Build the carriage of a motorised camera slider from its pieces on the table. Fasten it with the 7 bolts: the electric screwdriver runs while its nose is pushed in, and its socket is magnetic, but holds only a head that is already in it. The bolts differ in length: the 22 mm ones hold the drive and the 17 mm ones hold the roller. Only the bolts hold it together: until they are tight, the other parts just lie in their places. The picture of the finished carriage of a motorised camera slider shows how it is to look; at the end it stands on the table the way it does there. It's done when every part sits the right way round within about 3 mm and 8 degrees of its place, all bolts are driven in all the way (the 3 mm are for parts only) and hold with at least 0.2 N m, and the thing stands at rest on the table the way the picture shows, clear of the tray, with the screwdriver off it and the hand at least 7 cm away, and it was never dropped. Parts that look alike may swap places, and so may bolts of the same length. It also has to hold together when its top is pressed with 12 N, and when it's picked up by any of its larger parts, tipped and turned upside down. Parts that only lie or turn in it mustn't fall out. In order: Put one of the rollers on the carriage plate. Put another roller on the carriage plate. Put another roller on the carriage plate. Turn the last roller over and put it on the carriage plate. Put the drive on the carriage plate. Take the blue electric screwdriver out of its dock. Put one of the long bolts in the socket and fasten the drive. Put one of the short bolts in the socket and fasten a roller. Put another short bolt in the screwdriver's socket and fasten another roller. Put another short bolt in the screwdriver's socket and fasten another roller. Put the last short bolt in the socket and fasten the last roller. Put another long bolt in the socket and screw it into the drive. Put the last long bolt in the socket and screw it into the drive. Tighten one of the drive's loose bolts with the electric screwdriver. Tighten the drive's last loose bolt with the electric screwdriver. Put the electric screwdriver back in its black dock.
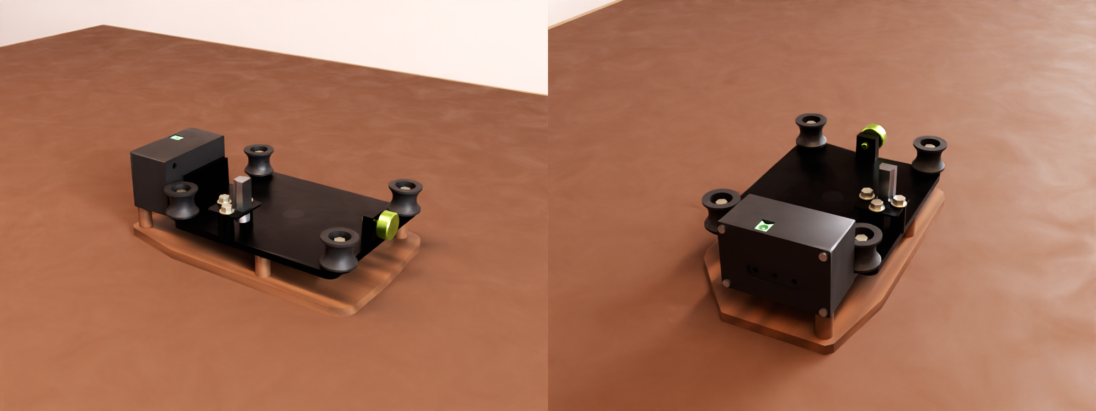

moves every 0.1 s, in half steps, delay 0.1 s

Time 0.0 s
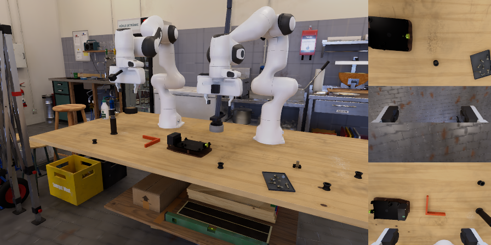C514 R432532541500600500411500547080e465452653 L540541508500600500588500453080e621449587

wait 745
R498502501500500500470 L500504500500500500470
R487512506 L501518497
R473526515 L504540492
R455544525 L505570488
R445558532 L504592486
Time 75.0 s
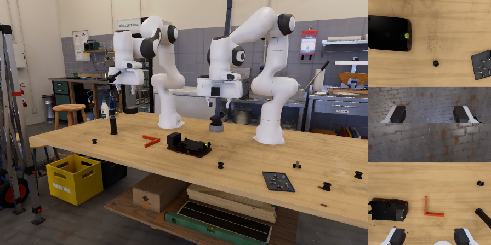C514 R430535542500600500411500546056e464452653 L540545507500600500588500453055e620449585

R434566537 L507606483
R431568541500502500500 L510606480
R429568541 L514610479
R429570541 L513610481
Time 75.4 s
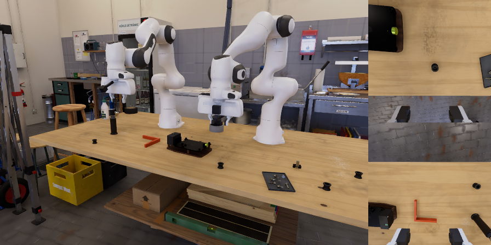C514 R417547549500600501412500547050e461453651 L542566504500600501588500453050e614452574

R431570541 L509608482
R432568543 L505600482
R432568544 L505590484
R434568544 L505578488
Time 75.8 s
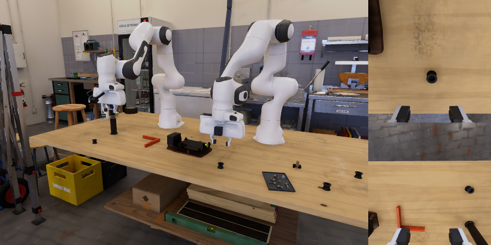C514 R402562558500600501412500547050e456455648 L544588500500600501589500453050e607459559

R437566545 L502560493
R437566547 L499540498
R437566545 L500518500
R435568548
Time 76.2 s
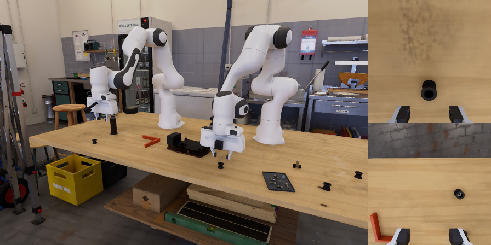C514 R389576567500600501412500547050e449459644 L544601498500600501588500453050e602466552

R435566548
R439566545
R453564536
R469560527
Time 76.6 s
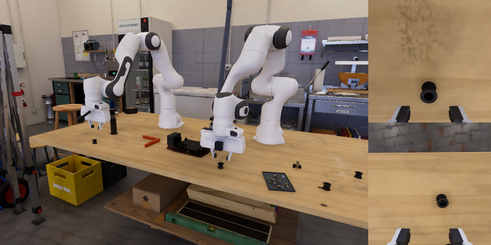C514 R375590577501600501412500547050e440465640 L545601498500600500588500453050e602466551

R483548514
R493536504
R500518500
R500506500
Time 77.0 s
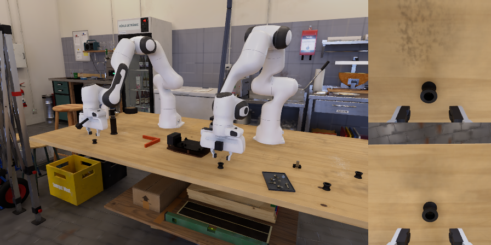C514 R370601580500600500412500547050e434471636 L545601498500600500588500453050e602466551

hold
hold
hold
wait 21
R500502500500502500494 L500502500500500500494
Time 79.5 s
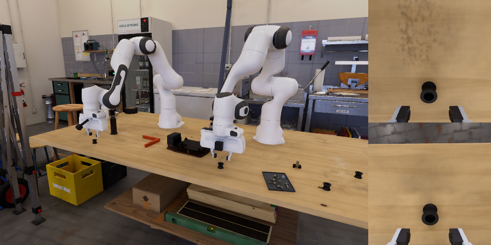C514 R370601580500600500412500547050e434471636 L545601498500600500588500453050e602466551

R501512502 L497512499
R501522502500500500500 L497520499
R501528502 L500526500
R498526501 L500526500
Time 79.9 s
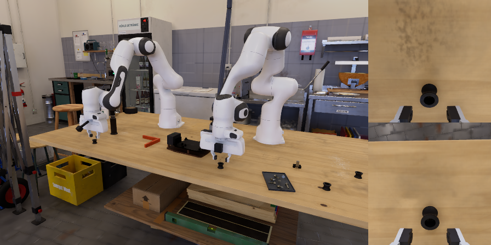C514 R370605580500600501412500548044e433472635 L544604498500600500588500453044e601467550

R499524503 L501526502
R498518501 L500520500
R500510500
hold
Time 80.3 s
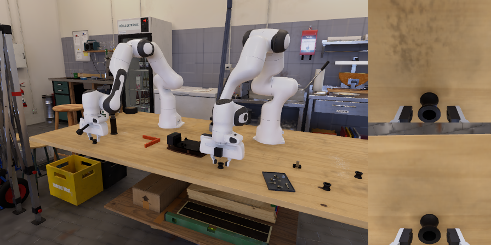C514 R370609581500600501412500548044e431475633 L544609498500600500588500453044e599470548

L500500500
R500500500500500500460 L500502500500500500460
R500500500500500500460 L500502500500500500460
R500500500500500500460 L500500500500500500460
R500500500500500500464 L500498500500500500460
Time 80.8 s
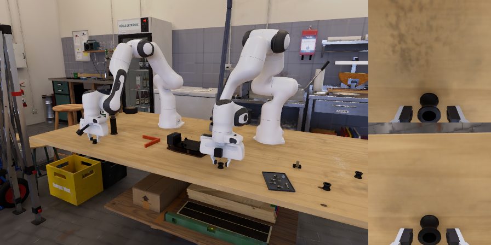C514 R370609581500600500412500548036e431475633 L544609498500600500588500453042e599471547

L500500500500500500473
L500500500
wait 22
L500488500
L499470498
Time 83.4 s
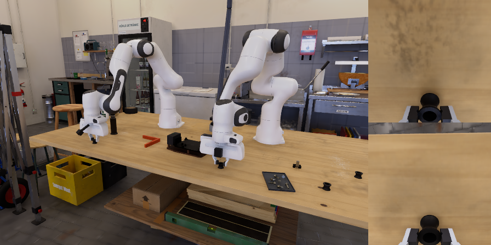C514 R370609581500600500412500548027e431475633 L544609498500600500588500453027e599471547

L500444500500502500500
L500424508500506500500
L498410521500512500500
L496406535502520499500
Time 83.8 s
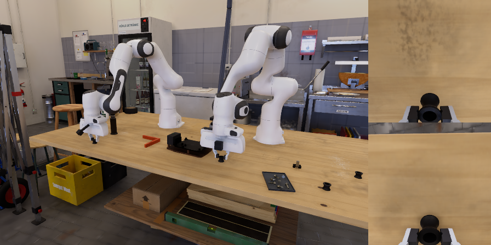C514 R370609581500600501412500548027e431475633 L545601498500600500588500453027e603465553

L495418556501526497500
L491440578501530497500
L486468597501530497500
L486488603502528499500
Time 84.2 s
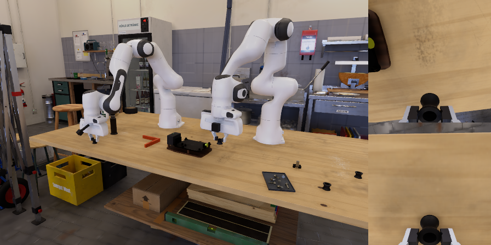C514 R370609581500600500412500548027e431475633 L543582510500600500578500437027e610455567

L488498609502528499500
L486498607502528499500
L484500608500528500500
L486502607500528500500
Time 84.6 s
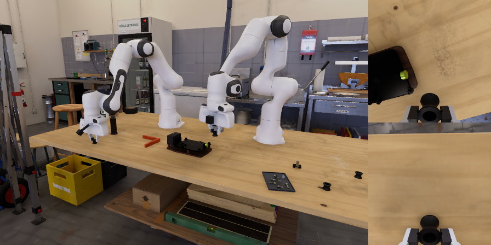C514 R370609581500600500412500548027e431475633 L540580529500600500565500424027e613451578

L488510596502524499500
L489520579502520499500
L493530552502514499500
L497534524
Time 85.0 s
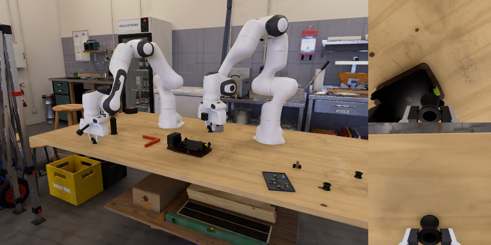C514 R370609581500600500412500548027e431475633 L537582551501600500549500413027e613450585

L499528504
L499514498
hold
hold
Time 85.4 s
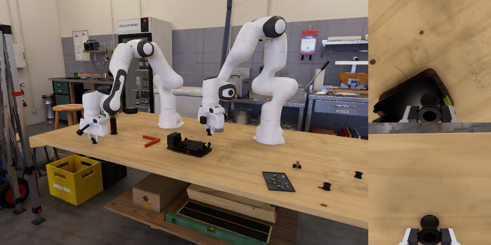C514 R370609581500600500412500548027e431475633 L537588555501600501546500411027e609452581

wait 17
L500504500
L500516500
L501528502
L501538502
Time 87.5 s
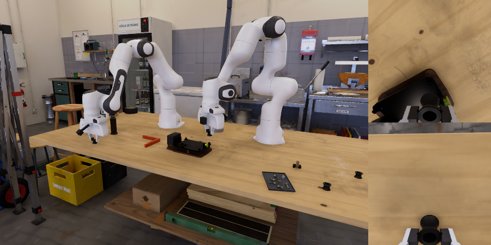C514 R370609581500600500412500548027e431475633 L537588554501600501546500411027e608452580

L501538502
L500534500
L500526500
L502522499
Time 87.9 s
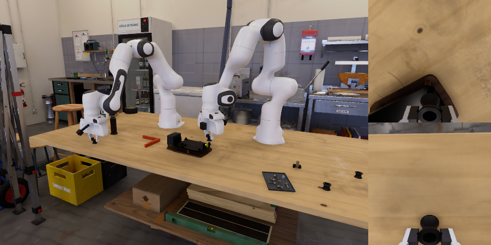C514 R370609581500600501412500548027e431475633 L537596555501600501546500411027e603456573

L500516500
L499510498
L499506498
hold
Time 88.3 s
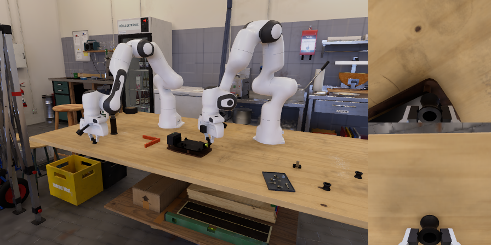C514 R370609581500600500412500548027e431475633 L537600555501600501546500411027e600458571

hold
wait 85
L500500500500500500515
L500500500500500500508
hold
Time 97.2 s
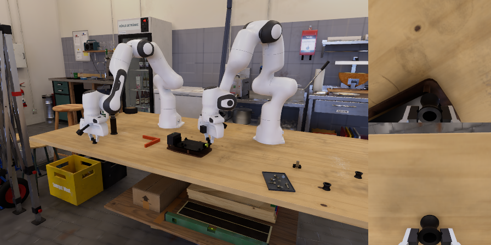C514 R370609581500600500412500548027e431475633 L537600554501600501546500411027e600458570

hold
hold
hold
R500490500 L500492500
R498472501 L501476502
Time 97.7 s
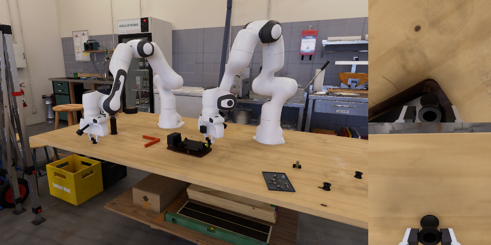C514 R370609581500600500412500548027e431475633 L537600554501600501546500411035e600458570

R500448500500494500500 L506454494
R508426500500486500500 L519440479500496500500
R518412497500468500500 L537448459500492500500
R527410493500448500500 L557474440500490500500
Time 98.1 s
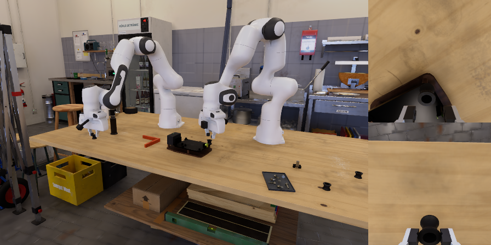C514 R371600581500600500410500543027e434470637 L538592553500600500547500412035e607453577

R536414493502434499500 L572496429499488498515
R539414490500430500500 L573504427499488498500
R541418489500430500500 L575506426499488498500
R543424489501430497500 L577508423500488500500
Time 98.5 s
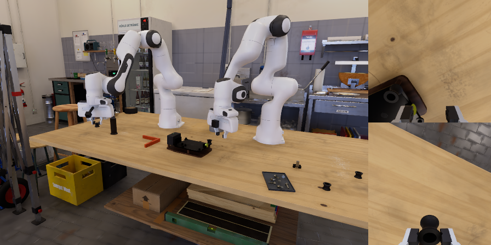C514 R377581579499600500400499501027e443460647 L552589539500600501554500416048e614451580

R550434484501430497500 L577508423500486500500
R556444484502432499500 L577506423499486498500
R566456483500432500500 L576504422497488499500
R572466482500430500500 L574506422498488501500
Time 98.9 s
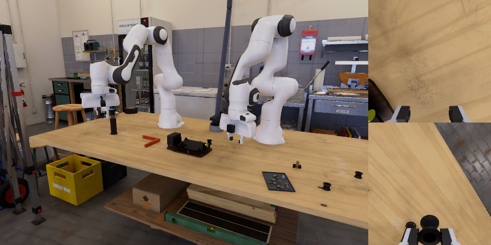C514 R386568577500600500410500457027e452454654 L566590526500600501560501420050e617451576

R579478479500430500500 L572506423500488500500
R585490477502430499500 L572506423499486498500
R591498476502432499500 L572502423497486499500
R590502474499432498500 L573502427497488499500
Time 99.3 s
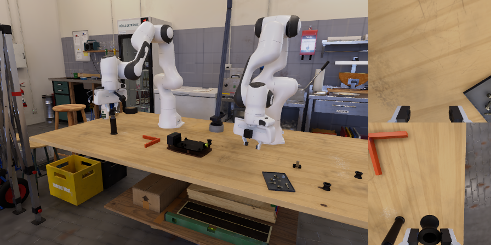C514 R404562573499600500449499414027e460451659 L583592507500600501568501426050e620452569

R590502474499432498500 L575502426500488500500
R590500474500430500500 L575504426500488500500
R590500474500430500500 L575506424499486498500
R589502476500432500500 L574506422497486499500
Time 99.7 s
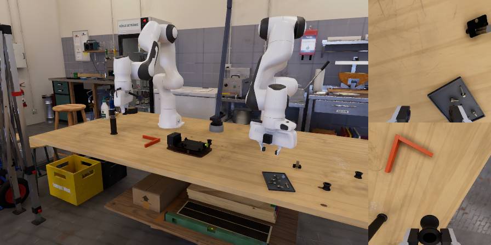C514 R423562567500600500497500400027e465450660 L599592492500600501574501433050e623454562

R589504476500432500500 L574508422498488501500
R590500472500432500500 L573506425500488500500
R594502472502432499500 L573506425499488498500e525522459
R595500476501432497500 L575504424497488499500
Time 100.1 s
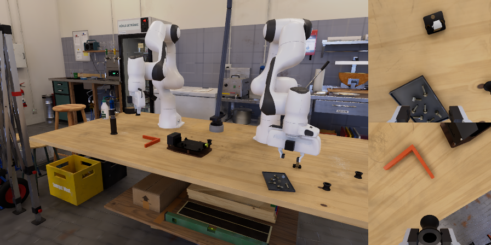C514 R442562562499600499547500412027e469450660 L615594476500600501580501440050e627458553

R596498478499430498500 L575504424498488501500
R592498479500430500500 L573504425498488501500
R590504478500432500500 L566510431500488500500
R586510481500432500500 L553518443500490500500
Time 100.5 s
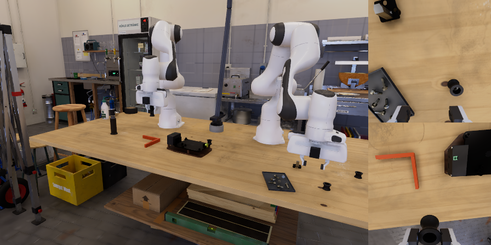C514 R461562557499600500585500447027e472450659 L631595460500600501585500447050e632464545

R580524481499432498500 L534526462497494499500
R574538481500430500500 L516530484
R565554481502432499500 L501526497
R560564483500432500500 L497514503500500500500
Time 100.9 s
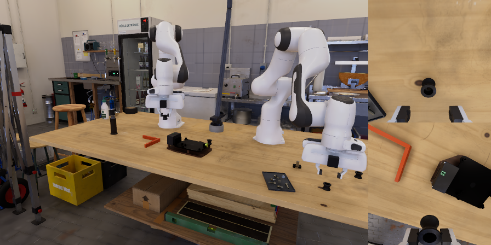C514 R479567553500600500600500495027e472451653 L639600452500600500587500451050e635470538

R551570488499438498500
R543572491499448498500
R527562493497464499500
R511548496498484501500
